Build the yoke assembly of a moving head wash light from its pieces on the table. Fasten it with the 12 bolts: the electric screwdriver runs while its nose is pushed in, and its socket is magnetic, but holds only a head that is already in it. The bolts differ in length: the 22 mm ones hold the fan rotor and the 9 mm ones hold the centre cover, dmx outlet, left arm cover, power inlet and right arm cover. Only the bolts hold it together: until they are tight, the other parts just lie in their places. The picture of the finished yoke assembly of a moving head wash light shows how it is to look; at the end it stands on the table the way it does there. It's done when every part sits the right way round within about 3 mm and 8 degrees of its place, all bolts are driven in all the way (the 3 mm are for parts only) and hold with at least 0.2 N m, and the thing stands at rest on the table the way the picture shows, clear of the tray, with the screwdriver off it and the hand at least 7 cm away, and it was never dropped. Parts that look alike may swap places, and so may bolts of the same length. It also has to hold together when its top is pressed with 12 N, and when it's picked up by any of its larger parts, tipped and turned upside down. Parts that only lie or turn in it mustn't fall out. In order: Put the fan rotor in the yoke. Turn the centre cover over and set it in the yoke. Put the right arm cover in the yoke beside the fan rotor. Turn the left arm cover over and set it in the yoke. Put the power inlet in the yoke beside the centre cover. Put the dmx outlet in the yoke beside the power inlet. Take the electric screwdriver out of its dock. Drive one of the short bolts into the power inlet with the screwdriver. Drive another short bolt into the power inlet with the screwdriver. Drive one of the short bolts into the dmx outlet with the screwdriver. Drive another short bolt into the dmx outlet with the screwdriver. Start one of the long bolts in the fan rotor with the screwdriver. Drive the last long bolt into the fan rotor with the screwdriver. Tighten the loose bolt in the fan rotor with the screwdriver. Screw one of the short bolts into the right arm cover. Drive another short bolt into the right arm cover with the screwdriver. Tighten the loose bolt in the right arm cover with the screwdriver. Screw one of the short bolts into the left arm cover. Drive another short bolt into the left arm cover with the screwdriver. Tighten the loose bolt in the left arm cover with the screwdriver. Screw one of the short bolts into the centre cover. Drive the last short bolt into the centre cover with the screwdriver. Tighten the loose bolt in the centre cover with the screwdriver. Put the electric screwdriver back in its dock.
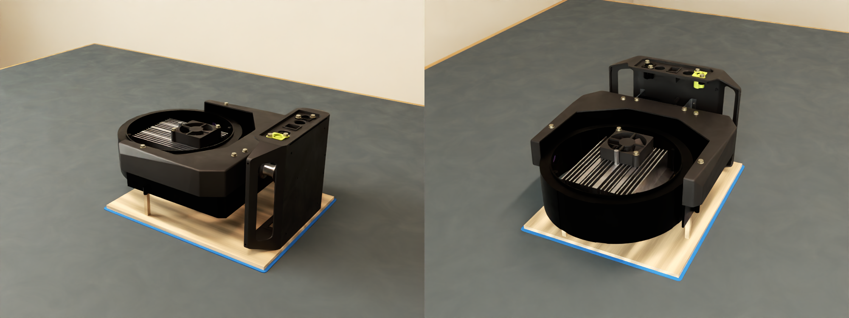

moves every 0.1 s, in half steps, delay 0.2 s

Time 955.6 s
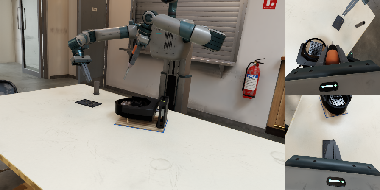C515 R424580608547581464439499420001e398514717 L483542579465590526488468594035e586502549

L375516544504522530500
L383518544505520528500
L397516539504518526500
L418518535502512519500
L439518527500508513500
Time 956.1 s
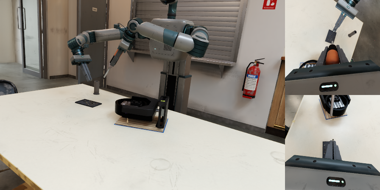C515 R424579608548580464439500420001e398515717 L456546588453580536510464593035e569512554

L463518518
L482516511500502504500
L493508506
hold
hold
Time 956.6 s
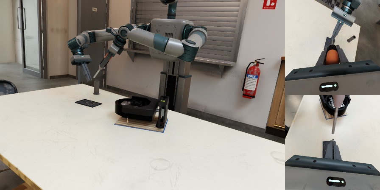C515 R424579608548580464439500420001e398515717 L445551593449576540518464592035e562517557

hold
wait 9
L501500503
L493504506
L488508508
L486508507
